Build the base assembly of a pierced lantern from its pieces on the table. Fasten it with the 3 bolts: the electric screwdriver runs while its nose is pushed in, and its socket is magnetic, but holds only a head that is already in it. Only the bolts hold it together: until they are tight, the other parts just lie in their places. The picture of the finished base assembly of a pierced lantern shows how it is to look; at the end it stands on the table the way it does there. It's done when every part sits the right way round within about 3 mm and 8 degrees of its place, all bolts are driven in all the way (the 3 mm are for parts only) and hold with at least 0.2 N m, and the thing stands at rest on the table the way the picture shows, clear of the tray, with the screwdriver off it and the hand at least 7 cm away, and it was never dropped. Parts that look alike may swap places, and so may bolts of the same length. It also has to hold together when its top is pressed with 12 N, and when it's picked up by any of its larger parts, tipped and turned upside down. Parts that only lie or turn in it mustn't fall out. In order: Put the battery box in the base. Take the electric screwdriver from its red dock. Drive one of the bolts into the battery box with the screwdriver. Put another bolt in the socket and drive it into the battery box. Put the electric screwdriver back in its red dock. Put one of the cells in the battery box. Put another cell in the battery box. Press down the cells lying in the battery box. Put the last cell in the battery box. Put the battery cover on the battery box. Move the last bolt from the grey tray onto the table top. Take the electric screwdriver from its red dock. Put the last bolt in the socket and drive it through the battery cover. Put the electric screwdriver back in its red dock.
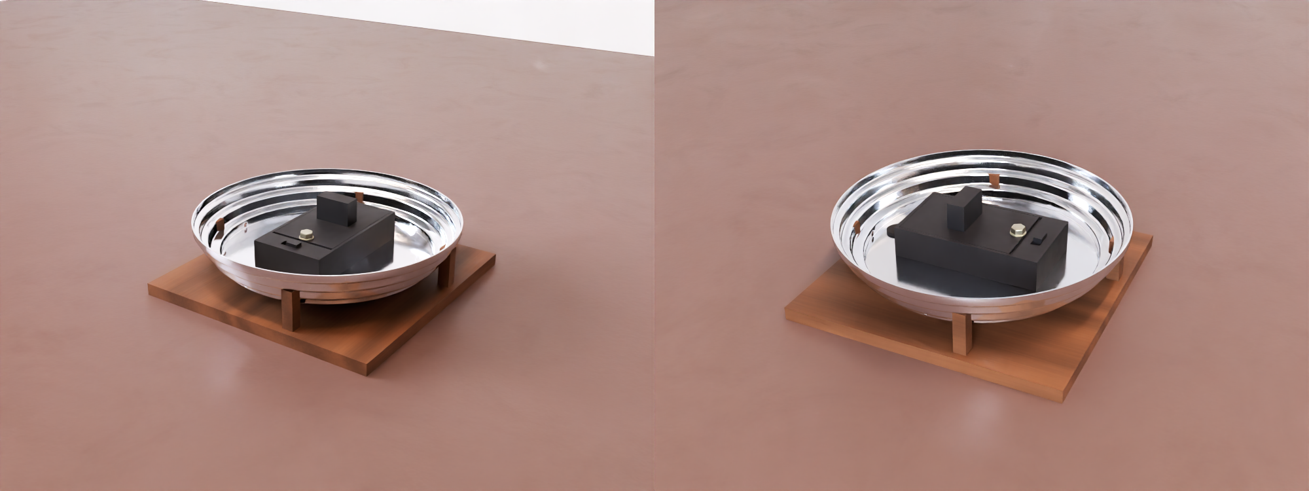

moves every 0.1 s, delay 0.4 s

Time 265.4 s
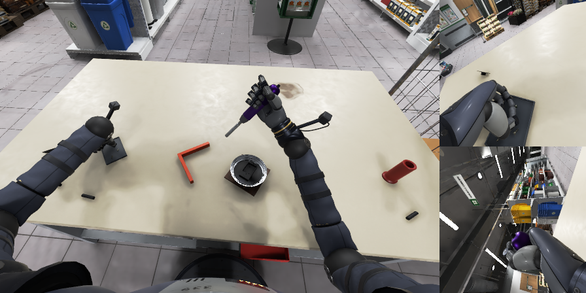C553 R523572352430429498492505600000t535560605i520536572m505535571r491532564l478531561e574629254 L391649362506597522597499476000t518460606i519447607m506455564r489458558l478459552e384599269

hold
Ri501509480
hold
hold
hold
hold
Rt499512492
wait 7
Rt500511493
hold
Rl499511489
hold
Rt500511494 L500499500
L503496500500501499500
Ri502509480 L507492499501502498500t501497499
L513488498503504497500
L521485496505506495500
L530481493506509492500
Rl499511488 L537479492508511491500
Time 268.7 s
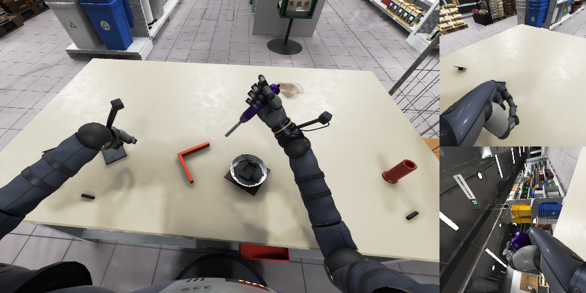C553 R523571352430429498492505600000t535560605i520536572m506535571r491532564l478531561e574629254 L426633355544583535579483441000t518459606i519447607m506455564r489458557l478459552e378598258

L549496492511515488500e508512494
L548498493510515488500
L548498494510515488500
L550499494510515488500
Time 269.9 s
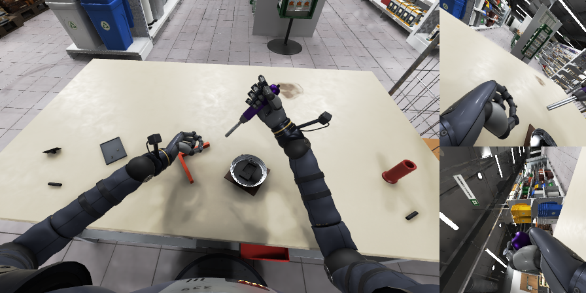C553 R523572352430429498492505600000t534560605i520536572m506535571r491532564l478531561e574629254 L490627345593533515519492402000t518459606i520447607m506455564r489458557l478459552e392613256

Rm500506480 L507499500
hold
Ri501509480
hold
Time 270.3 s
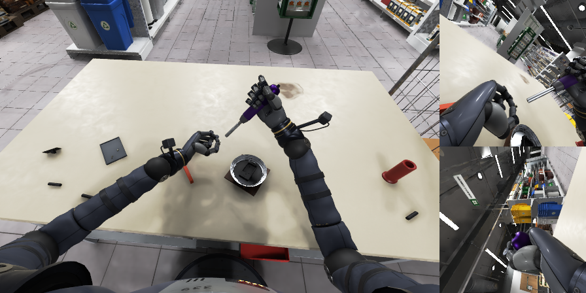C553 R523572352430429498492505600000t534560604i520536572m506535571r491532564l478531561e574629254 L503625344597524507508498400000t518459606i520447607m506455564r489458557l478459552e399617263

hold
hold
hold
Rt500512493r499511488
Rm501506480
hold
hold
hold
Rr500511488
hold
Ri502509480
hold
Rt500512492
hold
hold
hold
hold
hold
hold
hold
Rr499511488
hold
hold
Rt499511493
hold
hold
Rt500511494
Rm501506481
hold
hold
hold
hold
hold
hold
Rt499512493
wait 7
L501498499499500503500
L501496499499499507500
L501494501498497510500
Ri501509480 L502494501498496512500
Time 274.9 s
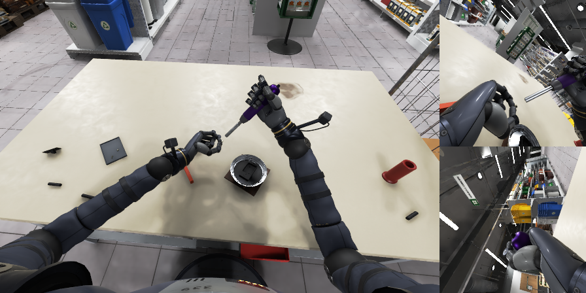C553 R523572352430429498492505600000t534560605i520536572m506535571r491532564l478531561e574629254 L504625345597524507508498400000t518459606i520447607m506455564r489458557l478459552e400617263

Rt500512492 L503492501498496514500
L503493500497496513500
L503494500498497510500e506498513
L502495500499498507500
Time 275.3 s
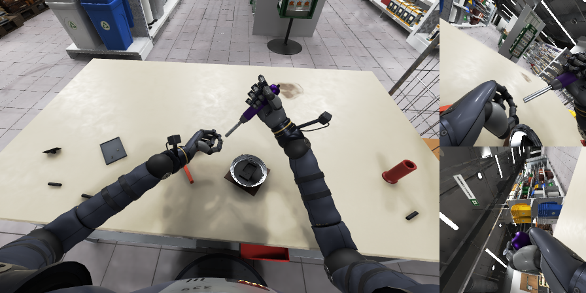C553 R523572352430429498492505600000t534560605i520536572m506535571r491532564l478531561e574629254 L504624345594532509510497401000t518459606i520447607m506455564r489458557l478459552e401617264

hold
L501498500500500501500
hold
Rl500511488
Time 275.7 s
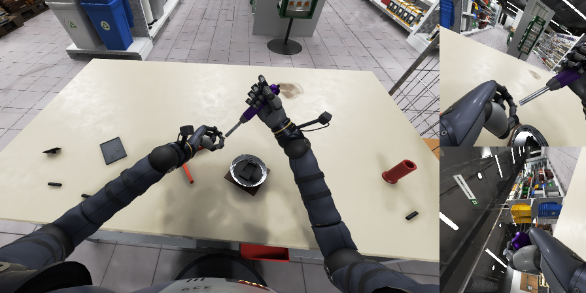C553 R523572352430429498492505600000t534560605i519536572m506535571r491532564l478531561e574629254 L505622345585550513517497401000t518459606i520447607m506455564r489458557l478459552e405618269

hold
hold
Rt499511493
Rl499511488
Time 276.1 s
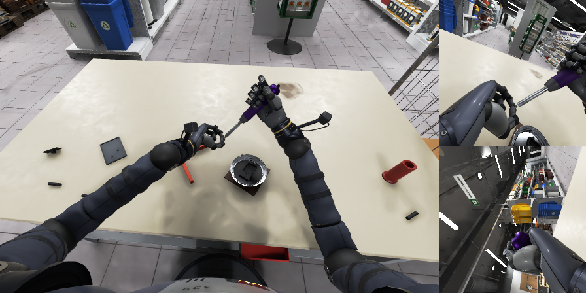C553 R523572352430429498492505600000t534560604i520536572m506535571r491532564l478531561e574629254 L505621345584552513517497402000t518459606i520447607m506455564r489458557l478459552e405617269

hold
Ri502509480 L500500499
Rt500511494
hold
hold
hold
Lt500497498
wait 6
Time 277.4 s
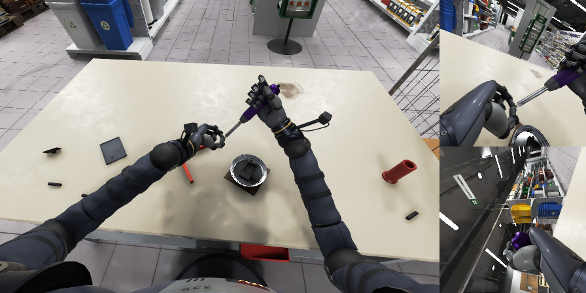C553 R523572352430429498492505600000t534560605i520536572m505535571r491532564l478531561e574629254 L505621345584552513517497402000t518459606i520447607m506455564r489458557l478459552e405617269

hold
hold
hold
hold
Rt499512493
Rm500506480
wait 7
Ri501509480
hold
hold
Rt500512492m501506481
hold
hold
hold
hold
hold
hold
Ri502509480
hold
hold
Rt499511493
hold
L500499499502499501500
L501498499503498501500
Rt500511494 L501497500
L501498501500501500500
L501498501497504500500
hold
L500500499501498500500
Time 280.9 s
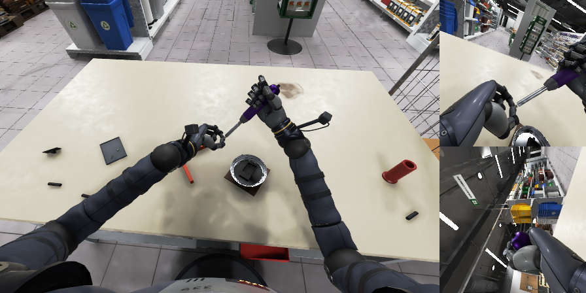C553 R523572352430429498492505600000t534560604i520536572m505535571r491532564l478531561e574629254 L505621345584552516519499402000t518459606i520447607m506455564r489458557l478459552e406619268

L501500498505495501500
Rl498511489 L501499499504495501500
L500499501501498500500
L500499501497504499500
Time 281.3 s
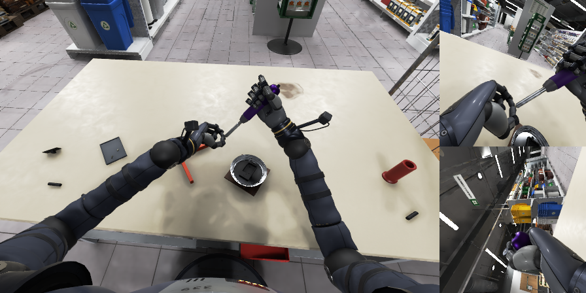C553 R523572352430429498492505600000t535560605i520536572m505535571r491532564l478531561e574629254 L506620345584553512516497401000t518459606i520447607m506455564r489458557l478459552e405617271

L499499501495507499500
Rl499511488 L499499499500500500500
L499499498505494501500
Rl500511488 L500499498503497501500
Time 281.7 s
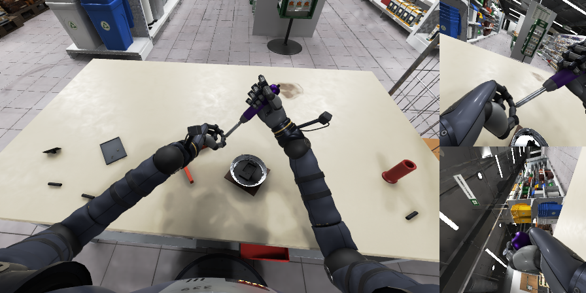C553 R523572352430429498492505600000t535560605i520536572m505535571r491532564l478531561e574629254 L506620346583553517520500402000t518459606i520447607m506455564r489458557l478459552e407619269

L500499500499501500500
Rt499512493
hold
hold
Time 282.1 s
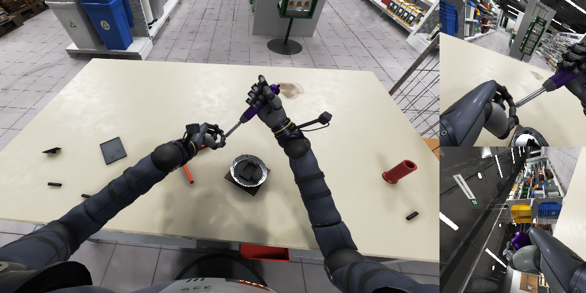C553 R523572352430429498492505600000t535560605i520536572m505535571r491532564l478531561e574629254 L505620345583553518521501402000t518459606i520447607m506455564r489458557l478459552e407619268

hold
hold
Lt501497498
hold
